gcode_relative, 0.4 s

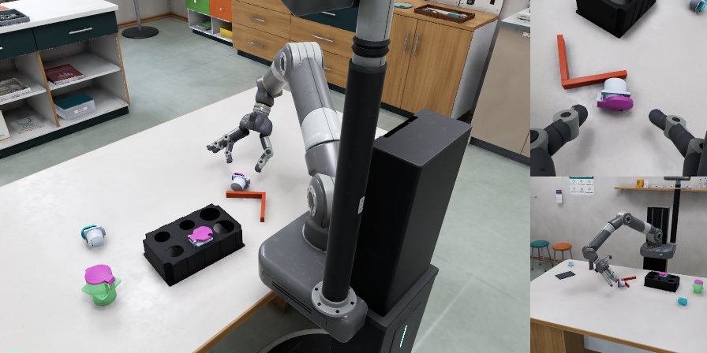R 573 -192 78, -20 64 -74, 90 41 11, 82, tips 0 -54 176, 30 123 159, 0 52 178, -30 124 157. Base. Camera -377 686 915, 57 -59 -57, -71 -70 1

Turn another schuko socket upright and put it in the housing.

G91 G1 X0.0 Y0.0 Z-6.2 A0.0 B0.0 C0.0 S81.7
